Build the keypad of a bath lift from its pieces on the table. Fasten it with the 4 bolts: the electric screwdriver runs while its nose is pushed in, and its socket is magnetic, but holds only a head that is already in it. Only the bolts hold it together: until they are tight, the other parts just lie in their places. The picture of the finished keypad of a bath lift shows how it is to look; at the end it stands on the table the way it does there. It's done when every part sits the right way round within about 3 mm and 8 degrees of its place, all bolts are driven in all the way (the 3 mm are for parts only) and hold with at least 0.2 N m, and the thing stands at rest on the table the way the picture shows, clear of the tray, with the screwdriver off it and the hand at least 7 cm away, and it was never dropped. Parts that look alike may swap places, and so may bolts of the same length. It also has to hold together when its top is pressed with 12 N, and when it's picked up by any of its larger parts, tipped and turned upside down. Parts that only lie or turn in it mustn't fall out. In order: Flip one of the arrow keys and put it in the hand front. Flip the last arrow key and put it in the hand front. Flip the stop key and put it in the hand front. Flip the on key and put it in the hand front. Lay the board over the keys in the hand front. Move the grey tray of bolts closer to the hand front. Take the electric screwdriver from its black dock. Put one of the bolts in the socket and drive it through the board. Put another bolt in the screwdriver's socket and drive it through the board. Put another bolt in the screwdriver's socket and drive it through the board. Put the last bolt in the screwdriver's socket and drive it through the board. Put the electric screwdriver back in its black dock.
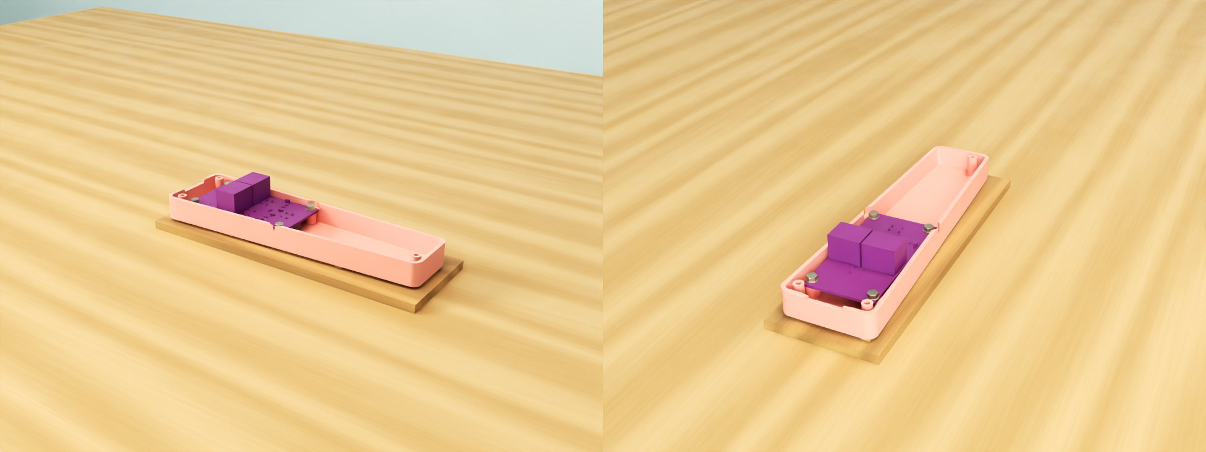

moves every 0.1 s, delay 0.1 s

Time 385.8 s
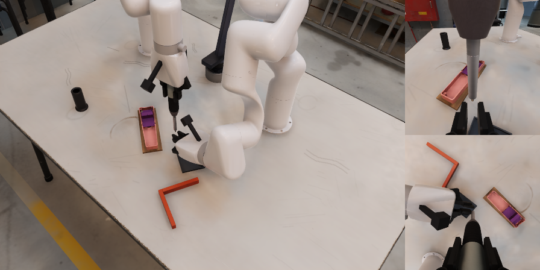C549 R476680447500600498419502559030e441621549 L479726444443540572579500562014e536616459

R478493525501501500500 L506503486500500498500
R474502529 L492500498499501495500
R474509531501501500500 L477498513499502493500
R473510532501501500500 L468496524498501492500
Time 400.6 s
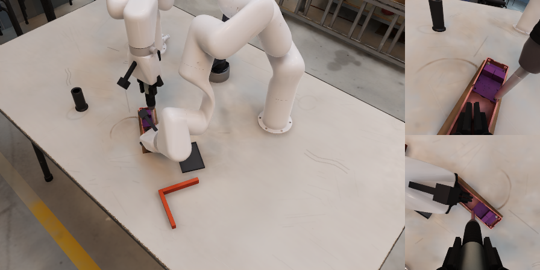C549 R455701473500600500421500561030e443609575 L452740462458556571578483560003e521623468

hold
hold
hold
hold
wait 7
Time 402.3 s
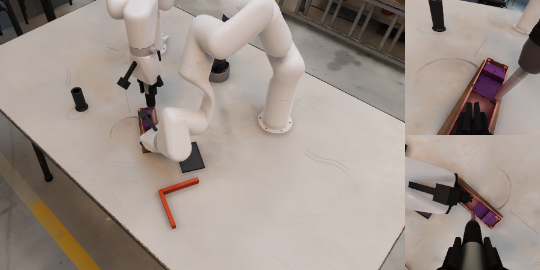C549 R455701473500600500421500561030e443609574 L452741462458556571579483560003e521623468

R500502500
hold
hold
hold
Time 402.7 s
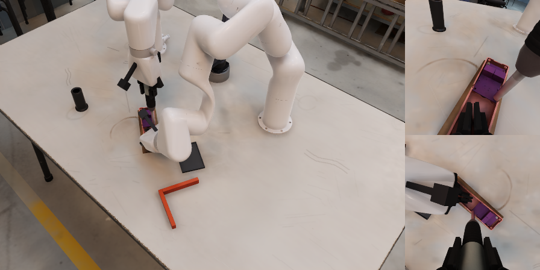C549 R455703473500600500421500561030e443609574 L452741462458556571578483560003e521623468

hold
hold
hold
hold
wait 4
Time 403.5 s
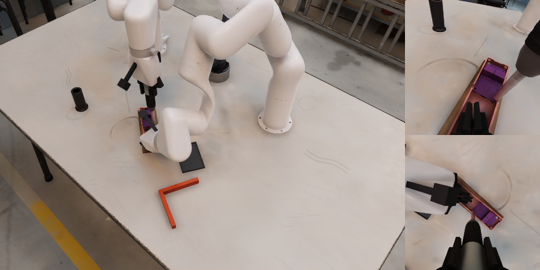C549 R455702473500600500421500561030e443609574 L452741462458556571578483560003e521623468

hold
hold
hold
hold
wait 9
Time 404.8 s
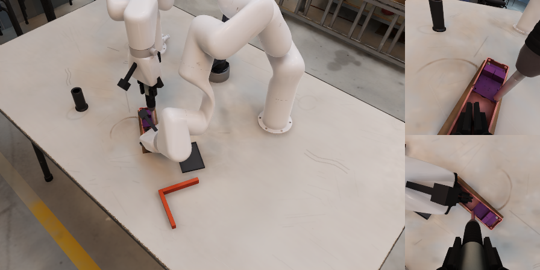C549 R455702473500600500421500561030e443609574 L452741462458556571579483560003e521623468

hold
hold
hold
hold
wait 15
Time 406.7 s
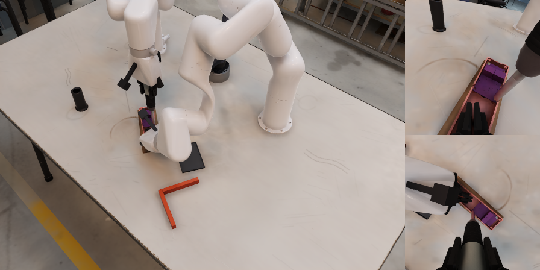C549 R455702473500600500421500561030e443609574 L452741462458556571579483560003e521623468

R500500500
R500501500
hold
hold
R500500500
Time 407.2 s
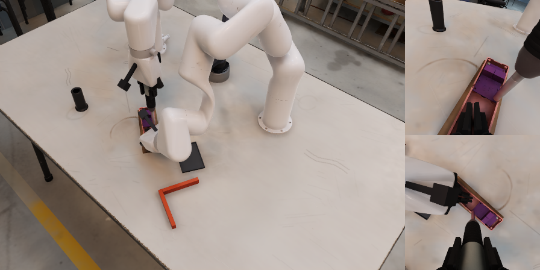C549 R455703473500600500421500561030e443609574 L452741462458556571579483560003e521623468

hold
hold
hold
hold
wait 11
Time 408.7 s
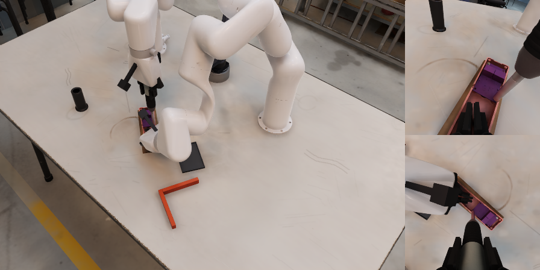C549 R455703473500600500421500561030e443609574 L452741462458556571579483560003e521623468

hold
hold
hold
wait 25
R500501500
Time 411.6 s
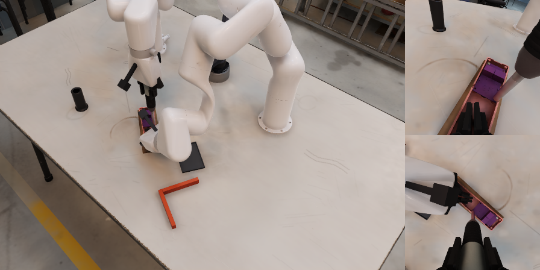C549 R455703473500600500421500561030e443609574 L452741462458556571579483560003e521623468

R500503501
R500505501
R500506501
R500506500
R500507500
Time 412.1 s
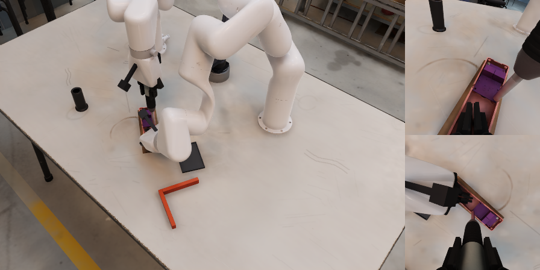C549 R455703473500600500421500561030e442609574 L452741462458556571579483560003e521623468

R500507501
R500507501
R500507501
R500508501
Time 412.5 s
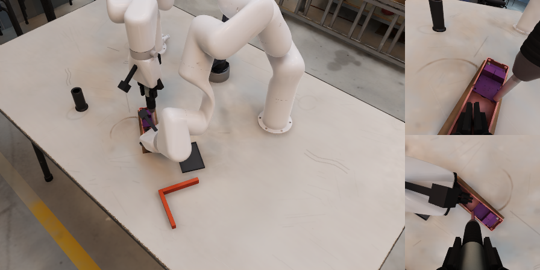C549 R455704473500600501421500561030e442609573 L452741462458556571579483560003e521623468

hold
R500508501
R500509501
hold
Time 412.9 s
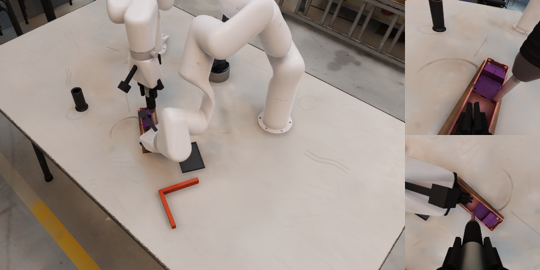C549 R455704473500600501421500561030e442609573 L452741462458556571579483560003e521623468

hold
R500509502
hold
hold
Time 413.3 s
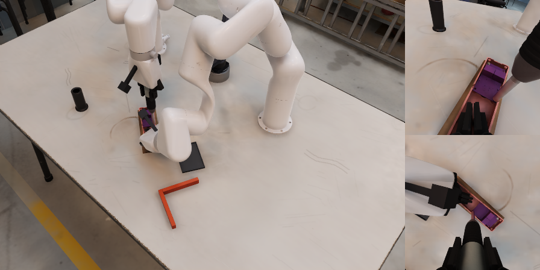C549 R455704472500600501421500561030e442609573 L452741462458556571579483560003e521623468

R500509501
hold
hold
hold
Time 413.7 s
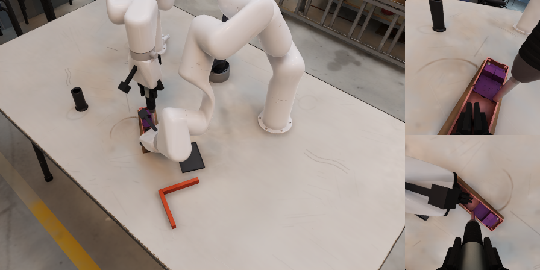C549 R455704472500600501421500561030e442610572 L452741462458556571579483560003e521623468

hold
hold
hold
hold
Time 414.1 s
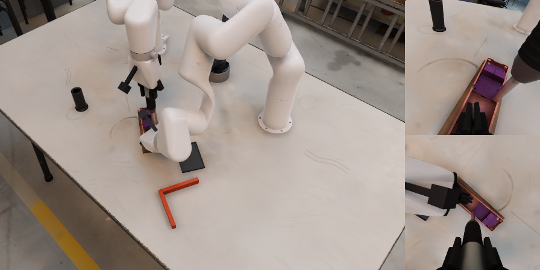C549 R455705472500600501421500561030e442610572 L452741462458556571579483560003e521623468

hold
hold
hold
hold
